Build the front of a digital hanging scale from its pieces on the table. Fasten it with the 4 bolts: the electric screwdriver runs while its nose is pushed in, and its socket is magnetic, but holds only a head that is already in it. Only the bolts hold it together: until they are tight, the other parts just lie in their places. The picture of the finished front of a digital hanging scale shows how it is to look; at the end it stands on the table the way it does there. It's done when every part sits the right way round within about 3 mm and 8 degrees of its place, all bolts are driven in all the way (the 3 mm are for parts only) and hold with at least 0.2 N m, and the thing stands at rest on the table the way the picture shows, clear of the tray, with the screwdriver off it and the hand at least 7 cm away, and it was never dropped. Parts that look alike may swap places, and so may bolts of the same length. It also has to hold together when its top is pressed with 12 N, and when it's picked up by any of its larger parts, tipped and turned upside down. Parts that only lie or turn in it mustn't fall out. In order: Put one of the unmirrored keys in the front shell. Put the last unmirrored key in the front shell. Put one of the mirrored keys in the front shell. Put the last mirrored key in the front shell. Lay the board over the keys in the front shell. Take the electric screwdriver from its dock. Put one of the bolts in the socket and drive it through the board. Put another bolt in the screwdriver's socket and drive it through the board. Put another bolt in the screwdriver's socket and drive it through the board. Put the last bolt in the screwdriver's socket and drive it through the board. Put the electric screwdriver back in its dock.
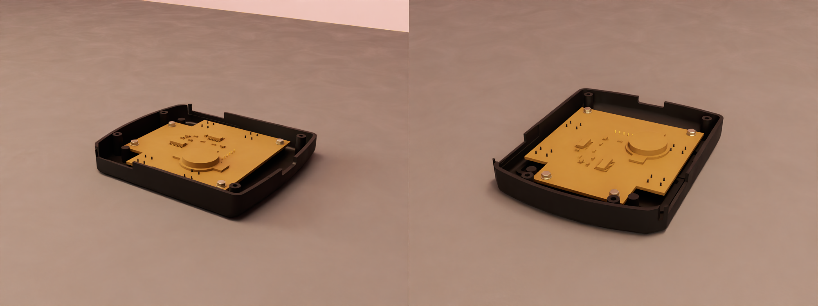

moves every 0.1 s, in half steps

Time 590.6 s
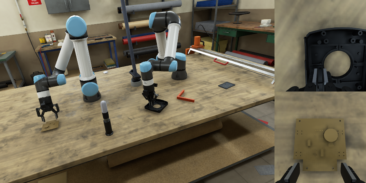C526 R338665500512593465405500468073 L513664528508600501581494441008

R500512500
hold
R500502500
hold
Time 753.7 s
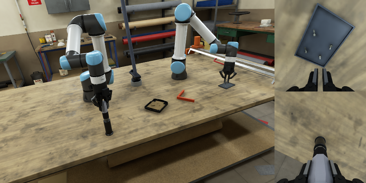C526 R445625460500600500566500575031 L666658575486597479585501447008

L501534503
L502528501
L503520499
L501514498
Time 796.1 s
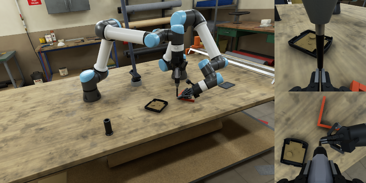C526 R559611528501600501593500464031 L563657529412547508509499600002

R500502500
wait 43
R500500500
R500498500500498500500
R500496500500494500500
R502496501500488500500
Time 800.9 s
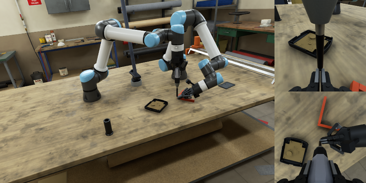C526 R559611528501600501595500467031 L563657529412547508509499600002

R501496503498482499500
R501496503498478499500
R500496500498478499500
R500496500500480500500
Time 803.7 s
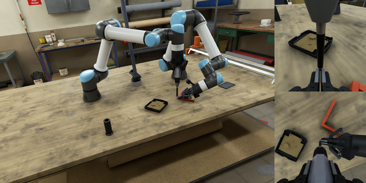C526 R559611529500600500599500489031 L563657529412546508509499600002

R499500502
R500502500
R500504500
hold
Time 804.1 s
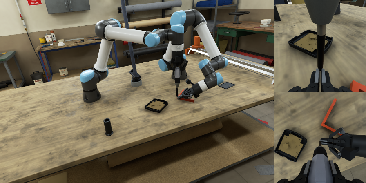C526 R559611529500600500599500489031 L563657529412547508509499600002

R500502500
hold
hold
R500500500
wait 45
R500498500500498500500
R500494500500496500500
R500494500500492500500
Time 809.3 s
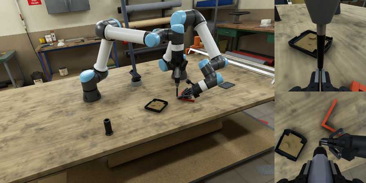C526 R559611529500600500600500492031 L563657529412546508509499600002

R500496500500486500500
R502496501500478500500
R503496499500476500500
R500496500500478500500
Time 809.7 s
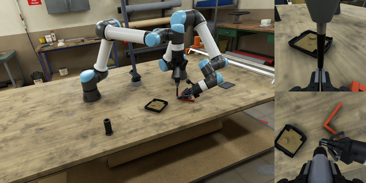C526 R560611529500600500600500507031 L563657529412546508509499600002

R498496499500482500500
R500496500500488500500
R501496498500494500500
R500498500
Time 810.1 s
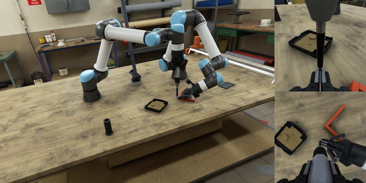C526 R560610529500600500599500515031 L563657529412546508509499600002

hold
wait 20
R500500500
R500502500
R500504500
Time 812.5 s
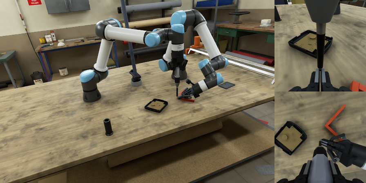C526 R560611529500600500599500515031 L563657529412546508509499600002

R500504500
hold
R500500500
hold
hold
R500500500
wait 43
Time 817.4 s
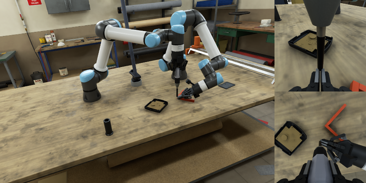C526 R560612529500600500599500515031 L563657529412547508509499600002

L500498500500500500514
L500500500500500500508
hold
R500498500
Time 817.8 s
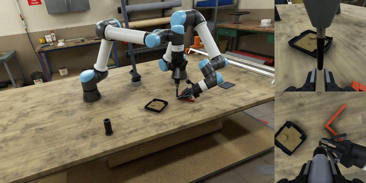C526 R560612529500600500599500515031 L563657529412547508509499600014

hold
hold
hold
hold
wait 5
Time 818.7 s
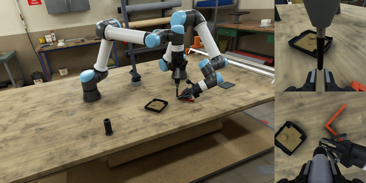C526 R560612529500600500599500515031 L563657529412547508509499600014

hold
hold
hold
hold
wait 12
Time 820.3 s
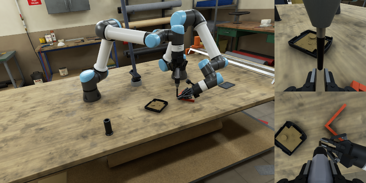C526 R560612529500600500599500515031 L563657529412547508509499600014

hold
hold
hold
hold
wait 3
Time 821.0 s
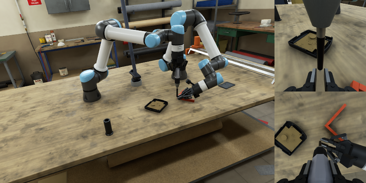C526 R560612529500600500599500515031 L563657529412547508509499600014

hold
hold
hold
hold
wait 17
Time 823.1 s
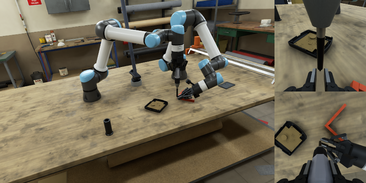C526 R560612529500600500599500515031 L563657529412547508509499600014

hold
hold
hold
hold
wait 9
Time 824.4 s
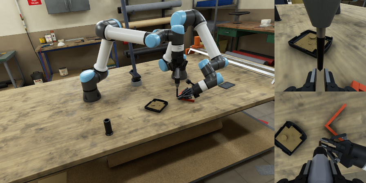C526 R560612529500600500599500515031 L563657529412547508509499600014

hold
hold
hold
hold
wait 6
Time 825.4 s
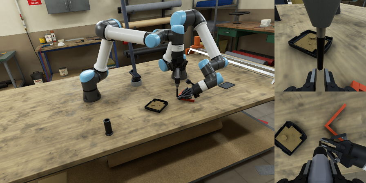C526 R560612529500600500599500515031 L563657529412547508509499600014

hold
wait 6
R498498499
R492496500
R483492501
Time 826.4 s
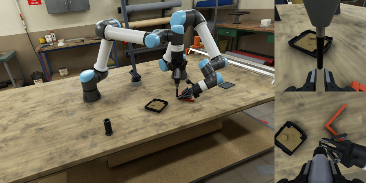C526 R559612529500600500599500515031 L563657529412547508509499600014

R469488499
R456488493 L499500502500500500494
R444494477 L491500501
R437500460 L481500500
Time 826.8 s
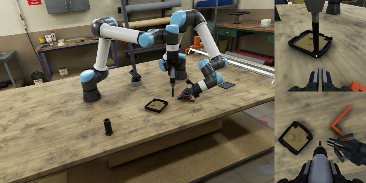C526 R550610527500600500599500515031 L562657529412547508509499600006

R427504450 L463500503
R422504447 L446500506499500497500
R422504447 L426498509
R429504451 L416496508499500497500
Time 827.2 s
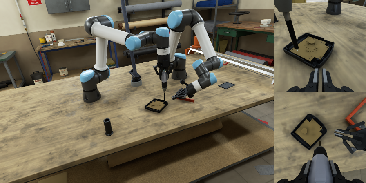C526 R534612515501600500599499515031 L551657530412548509509499600006

R445512462 L412496508
R460522473 L411494510501498498500
R479526485 L420498509499498496500
R493520496 L433504507
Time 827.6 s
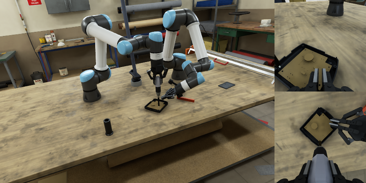C526 R524616509500600500599500515031 L533656532414550509509499600006

R500510500 L449512503
L460514502
L470514501
R500498500 L480512502
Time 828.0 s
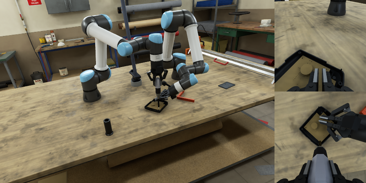C526 R524618509500600500599500515031 L523659532414550508509499600006

L489506501
hold
L500500500
hold
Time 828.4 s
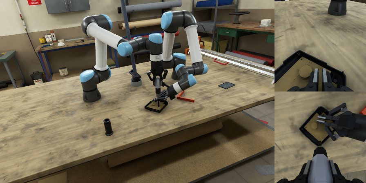C526 R524618509500600500599500515031 L522660532414550508509499600006

hold
hold
hold
hold
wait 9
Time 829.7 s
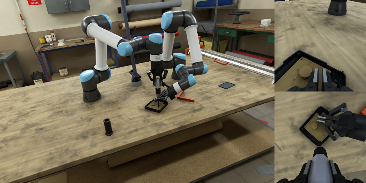C526 R524618509500600500599500515031 L522660532414550508509499600006

hold
hold
hold
hold
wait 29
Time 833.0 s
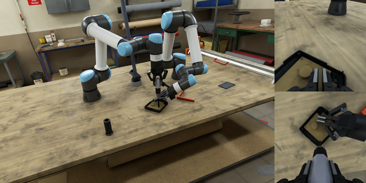C526 R524618509500600500599500515031 L522660532414550508509499600006

hold
hold
hold
hold
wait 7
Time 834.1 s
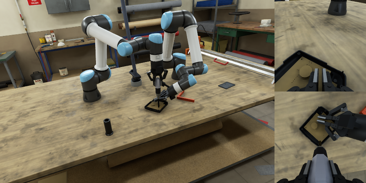C526 R524618509500600500599500515031 L522660532414550508509499600006

hold
hold
hold
hold
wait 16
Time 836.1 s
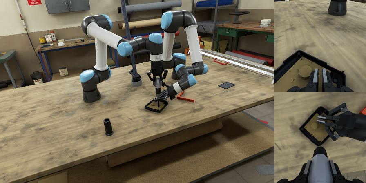C526 R524618509500600500599500515031 L522660532414550508509499600006

hold
hold
hold
hold
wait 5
